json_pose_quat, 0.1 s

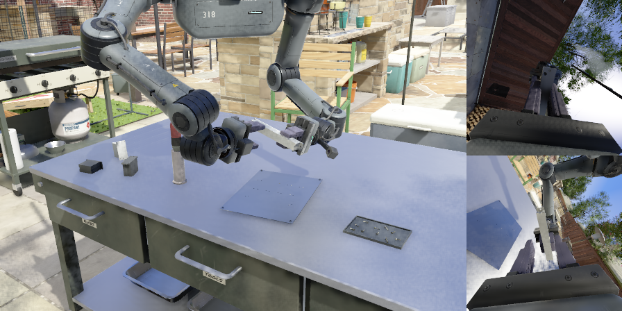R 381 -15 262, -68 71 -17, 10 31 94, 41. L 363 67 238, 67 -72 17, 10 31 94, 19. Base. Camera 1371 -255 601, -92 17 -36, 19 98 -3
{"right": {"position": [0.381, -0.015, 0.262], "rotation": [0.324, 0.178, -0.743, -0.558], "gripper": 0.041}, "left": {"position": [0.363, 0.067, 0.238], "rotation": [0.744, 0.559, 0.321, 0.176], "gripper": 0.019}, "base": [0.000, 0.000, 0.000]}

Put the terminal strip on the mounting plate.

{"right": {"position": [0.370, -0.002, 0.259], "rotation": [0.325, 0.177, -0.745, -0.555]}, "left": {"position": [0.362, 0.068, 0.238], "gripper": 0.007}}
